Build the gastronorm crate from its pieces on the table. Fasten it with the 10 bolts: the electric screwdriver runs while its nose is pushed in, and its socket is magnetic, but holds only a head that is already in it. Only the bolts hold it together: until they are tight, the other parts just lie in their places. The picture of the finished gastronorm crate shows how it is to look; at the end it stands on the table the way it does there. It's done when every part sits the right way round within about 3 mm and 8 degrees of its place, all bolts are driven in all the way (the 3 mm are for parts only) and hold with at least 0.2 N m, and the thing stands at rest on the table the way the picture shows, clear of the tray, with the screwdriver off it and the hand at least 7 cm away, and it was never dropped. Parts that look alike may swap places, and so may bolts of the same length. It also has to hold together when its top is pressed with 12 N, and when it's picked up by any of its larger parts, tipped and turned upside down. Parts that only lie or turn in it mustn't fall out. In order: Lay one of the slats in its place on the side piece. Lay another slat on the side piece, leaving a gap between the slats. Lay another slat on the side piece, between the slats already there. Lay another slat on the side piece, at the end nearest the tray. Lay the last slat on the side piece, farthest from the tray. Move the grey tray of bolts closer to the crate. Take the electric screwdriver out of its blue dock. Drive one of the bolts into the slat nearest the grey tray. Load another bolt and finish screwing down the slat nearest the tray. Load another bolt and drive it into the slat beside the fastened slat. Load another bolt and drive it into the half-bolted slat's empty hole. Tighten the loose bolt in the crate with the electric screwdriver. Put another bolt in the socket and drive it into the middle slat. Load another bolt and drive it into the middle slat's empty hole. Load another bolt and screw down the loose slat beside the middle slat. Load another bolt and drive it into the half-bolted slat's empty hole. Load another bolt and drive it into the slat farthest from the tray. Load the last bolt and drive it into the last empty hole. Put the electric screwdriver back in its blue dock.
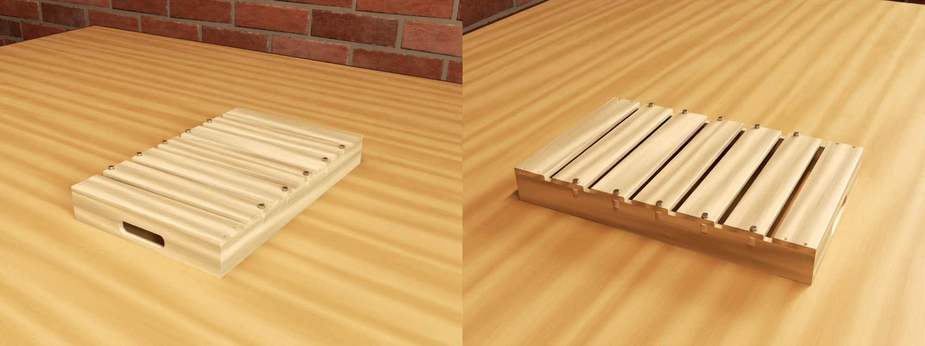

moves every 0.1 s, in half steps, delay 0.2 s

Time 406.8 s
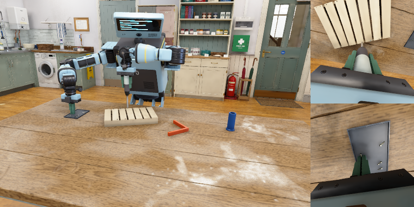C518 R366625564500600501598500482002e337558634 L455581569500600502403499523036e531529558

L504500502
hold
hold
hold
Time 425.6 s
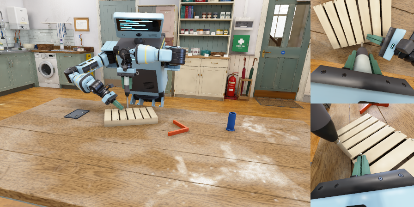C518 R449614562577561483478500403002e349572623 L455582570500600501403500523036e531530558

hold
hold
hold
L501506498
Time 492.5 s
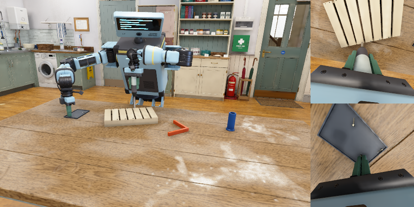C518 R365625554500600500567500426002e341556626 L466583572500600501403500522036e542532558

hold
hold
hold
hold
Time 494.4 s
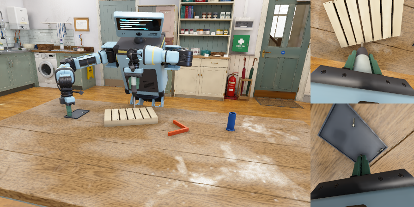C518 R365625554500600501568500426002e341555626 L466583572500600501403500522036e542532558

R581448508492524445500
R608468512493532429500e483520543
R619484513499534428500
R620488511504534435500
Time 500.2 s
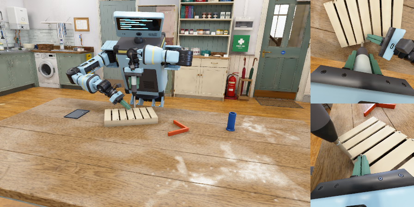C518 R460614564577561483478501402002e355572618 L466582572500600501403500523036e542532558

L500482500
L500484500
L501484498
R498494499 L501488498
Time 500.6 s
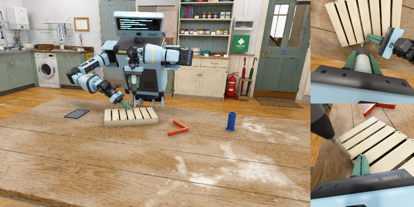C518 R460614564577561483478501402002e355572618 L466580572500600501403500523036e542531558

R492476498e492480498
R468468497
R438480498 L499498502
R415494495 L494490499501500503500
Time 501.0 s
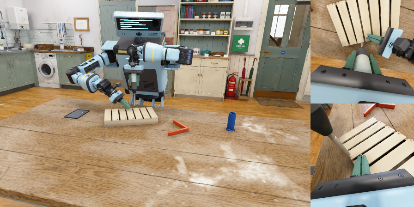C518 R459612564577562483478501402002e354570617 L467578572500600501403500522036e542529558

R404504494 L485476495502500505500
R400508494 L463476484503500515500
R398508493e466488550 L438488473505500525500
R398506493 L419496466507500530500
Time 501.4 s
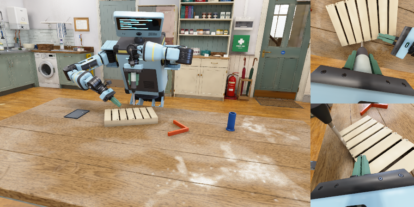C518 R443610563577562483478501402002e346568626 L465575571498600502403498522036e542529558

R403508493 L410496461508500533500
R411510495 L405496458507500535500e472530497
R420506495 L405496458508500538500
R439504496 L413496463507500535500
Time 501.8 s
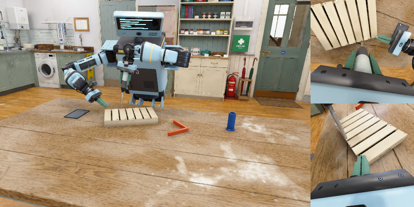C518 R421611562577561483478501402002e339566637 L449574564477597507405476522036e537534557

R456504498 L426500469505500530500
R476502499 L446506482503500521500
L468516493
L485514499
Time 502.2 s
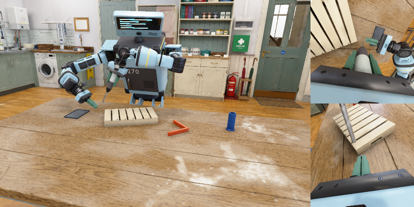C518 R407612561577561483478501402002e337565641 L430574556454588512414453520036e530541557

hold
hold
hold
hold
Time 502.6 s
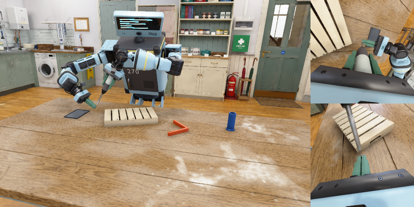C518 R406613561577561483478501402002e337565641 L426576555450586512416449520036e528544558

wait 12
L499500502
L496506503
L494512504
L493512501
R500498500 L496508500
L496506500
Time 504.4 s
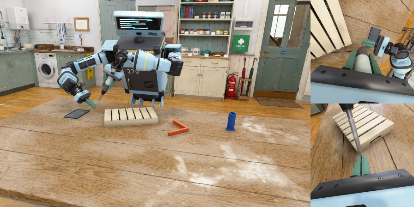C518 R406613561577561483478501402002e337565641 L425578555450586512416449520036e527545558

L496504503
L498502504
L498502504e501496498
R500498500 L499504502
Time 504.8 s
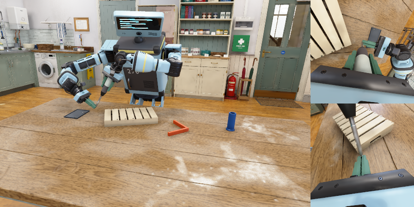C518 R406612561577562483478501402002e337565641 L424580555451586512416449519036e526546558

L498504504
L496504503
L496508503
L495508502
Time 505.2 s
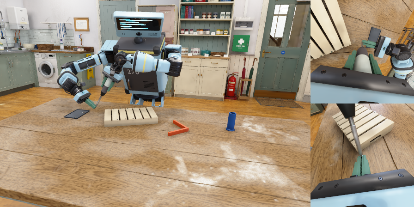C518 R405613561577562483478501402002e337565642 L424580556450586512416449519036e527545558

L495510502
L496510503
L496512504
hold
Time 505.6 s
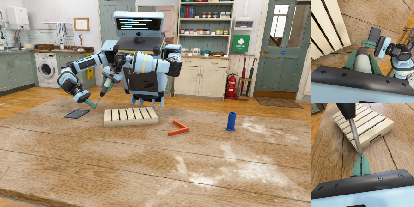C518 R405613561576562483478501402002e337565642 L423581556450586512416449519036e526545558

hold
L499504502
L500500500
L502498501
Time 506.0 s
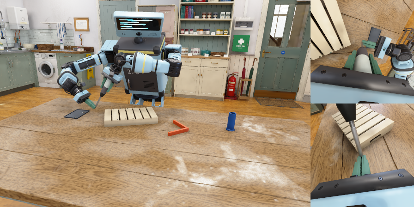C518 R405613561576562483478501403002e337565642 L423582556450586512416449519036e526546558

L502498501
R503496499 L502498501
L503496499
hold
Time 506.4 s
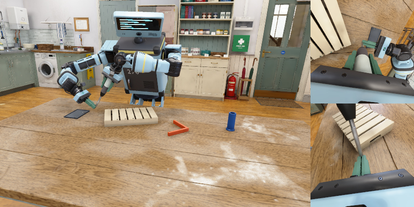C518 R405613561577562483478501402002e337565642 L423581556450586512416449520036e526546558

hold
L500498500
hold
hold
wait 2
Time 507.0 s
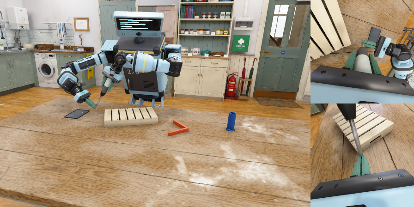C518 R406612561577561483478501402002e337565641 L423580556450586512416449519036e526545558

L502496501
hold
hold
L503496499
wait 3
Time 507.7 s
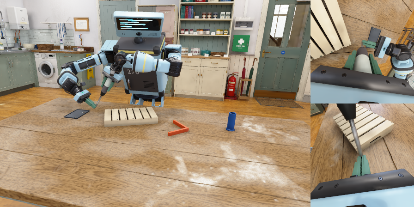C518 R406612561577561483478501402002e337565642 L424580556450586512416449519036e526545558

hold
hold
R499502502500500500523 L500498500
hold
R500502500
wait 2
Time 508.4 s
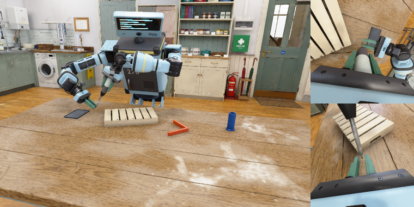C518 R406613561577561483478501402024e337565642 L424580556450586512416449520036e526545558

hold
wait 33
R496496500 L504492500
R481482502 L516478495
R464476500499498506486 L533468488499500497500
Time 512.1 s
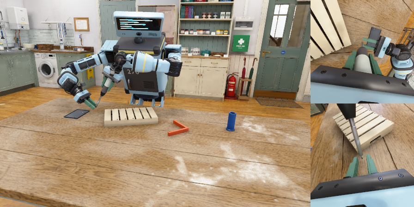C518 R406613561577561483478501402025e337566642 L424580556451586512416449520036e526545558

R453486492495492527500 L559474476497500487500
R449500481494484546500e501460467 L580482462497500480500e539466498
R446512470496480556500 L593486453495500475500
R439518465498478562500 L598486449494500472500
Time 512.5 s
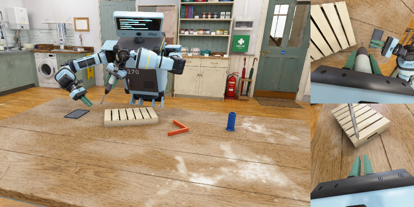C518 R397609560569570485482496402011e335562642 L433575552456589511413455520036e531542557

R436520463501476564500 L598488449494500472500
R438516464502474562500 L600488450494500472500e538470506
R445514467505474556500 L600488448494500472500
R451512473507478548500 L598486449493500474500
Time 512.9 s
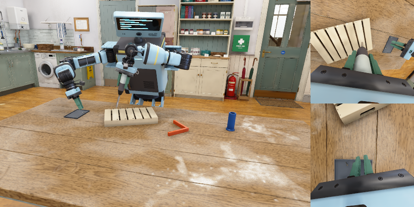C518 R384613552533594493503492400011e339555630 L454573541475596507406474522036e540536557

R464512482507484535500 L588490455495500475500
R477504488504490522500 L575488462495500479500e521478506
R489502495501494512500e505496489 L555490472495500484500
L536492482496500489500e510488503
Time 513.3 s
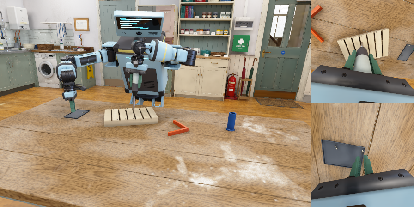C518 R374615547503600501519500402011e346551619 L474571531493600503403493523036e547531559

L516500495
hold
hold
hold
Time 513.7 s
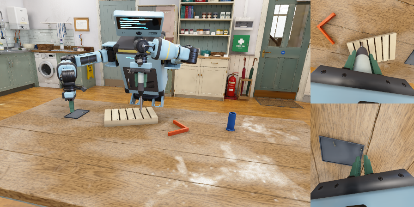C518 R374615546500600500521500402011e347550618 L480569527499600501403499523036e549528560

L500498500
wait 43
R504506502500504500500 L500508500
R508514502500510500500 L502526501
R515522501500516500500 L502534501
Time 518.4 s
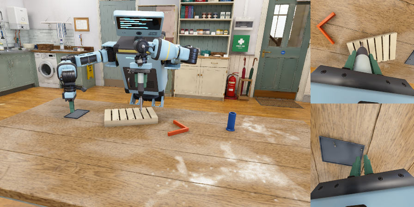C518 R374615546500600501521500402011e347550618 L480569527499600501403499523036e549528560

R517526502500518500500 L502530501
R514524503500514500500 L499520502
R508520502500510500500 L499514502
R504518500 L499510502
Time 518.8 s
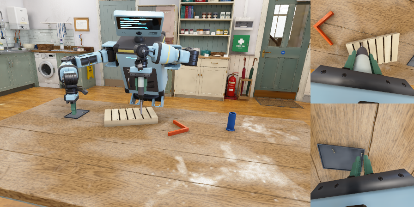C518 R376620547500600501510501401011e348552617 L481576527499600501403499523036e550532559

R502516501 L500510500
R501510507 L500506500
R501506516 L500502500
R498502521
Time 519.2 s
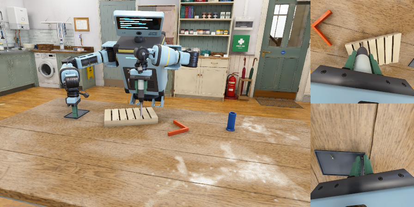C518 R378624547500600501506501400011e349554617 L481579528499600501403499523036e551533559

R497500523
R498500521
R498500521
R499492515500498500500
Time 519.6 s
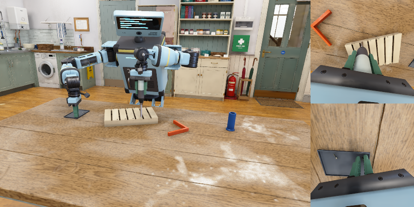C518 R378624551500600500506500400011e346555620 L481579528499600501403499523036e550534559

R497480505500496500500
R499476497500488500500
R497484496500478500500e500486496
R496490494500470500500
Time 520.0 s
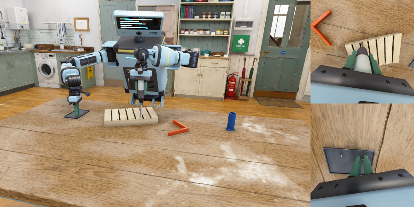C518 R377622554500600500507500400011e344554622 L481579528499600501403499523036e550534559

R496490494500466500500
R498492495500464500500
R496490494500464500500
R495490493500464500500
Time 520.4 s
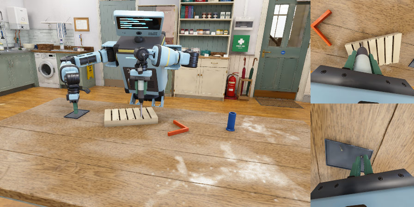C518 R376620553500600500528500404011e344552622 L481579528499600501403499523036e550533559

R495490493500464500500
R494490495500466500500
R494490495500466500500
R496492496500468500500e503488495
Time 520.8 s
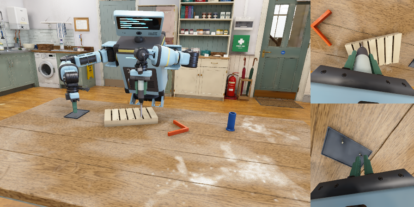C518 R376618551500600500553500415011e344551621 L481579528499600501403499523036e550534559

R498492495500470500500
R497494496500476500500
R496498498502484501500
R496498498500492500500
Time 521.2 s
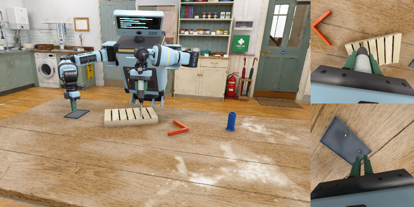C518 R375615550500600500572500431011e345549620 L481579528499600501403499523036e550533559

R500498500500496500500
hold
hold
hold
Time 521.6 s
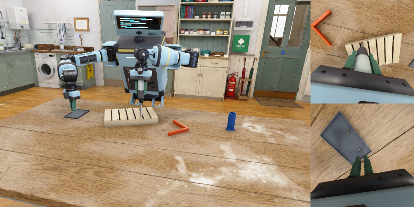C518 R374615550500600501577500437011e345549620 L481579528499600501403499523036e550533559

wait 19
R500502500
R499514502500498500500 L500500500
R498528504500496500500 L500504500
R499534506500494500500 L500508500
R500532504500494500500 L500508500
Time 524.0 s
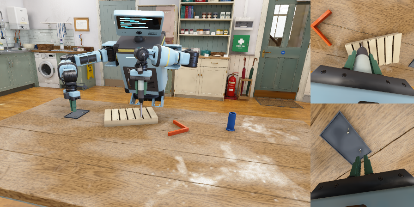C518 R374616550500600501578501437011e345549620 L481579528499600501403499523036e550533559

R499526502 L499506502
R499520502 L499506502
R500514500 L500508500
R500514500 L500510500
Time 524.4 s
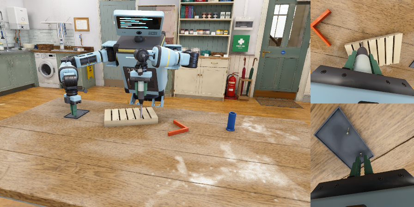C518 R374623551500600501580501440011e346552621 L481581528499600501403499523036e551534559

R500510500
hold
hold
hold
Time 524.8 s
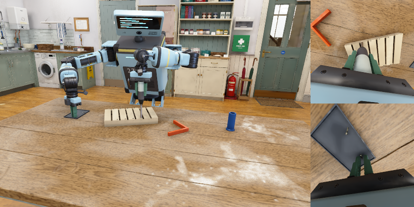C518 R374625551500600501580501440011e346554621 L481581528500600501403499523036e551534559

hold
hold
hold
hold
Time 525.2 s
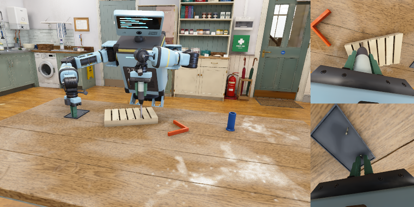C518 R374625551500600501580501440011e346554621 L481581528499600501403499523036e551534559

hold
hold
hold
hold
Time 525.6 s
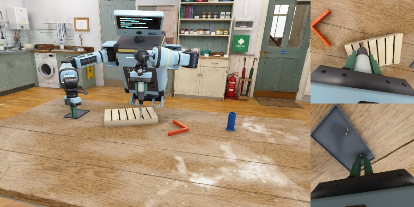C518 R374625551500600501580501440011e346554621 L481581528499600501403499523036e551534559

hold
hold
hold
hold
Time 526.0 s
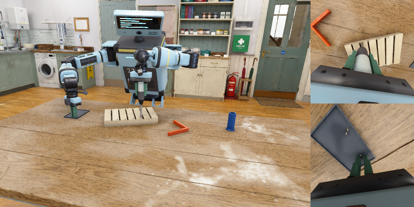C518 R374625551500600501580501440011e346554621 L481581528499600501403499523036e551534559

R500502500500500500489
L500508500
L500510500
L500510500
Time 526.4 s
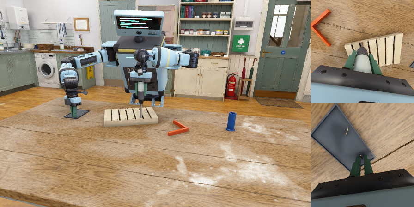C518 R374625551500600501580500440005e346554621 L481581528499600501403499523036e551534559

L500510500
hold
hold
hold
